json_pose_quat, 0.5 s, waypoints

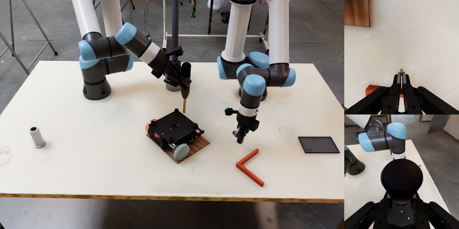R 421 41 319, 13 76 -63, 98 -17 0, 33. L 453 287 54, 2 -3 -100, -72 69 -4, 2. Camera 1334 13 937, -76 -2 -65, -2 100 0
{"right": {"position": [0.421, 0.041, 0.319], "rotation": [0.275, -0.692, -0.581, -0.328], "gripper": 0.033}, "left": {"position": [0.453, 0.287, 0.054], "rotation": [0.004, -0.394, 0.919, -0.020], "gripper": 0.002}}

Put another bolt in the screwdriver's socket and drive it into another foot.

{"right": {"position": [0.426, 0.138, 0.321], "rotation": [0.275, -0.691, -0.580, -0.332], "gripper": 0.023}, "left": {"position": [0.450, 0.298, 0.078], "rotation": [-0.128, -0.460, 0.861, -0.174], "gripper": 0.000}}
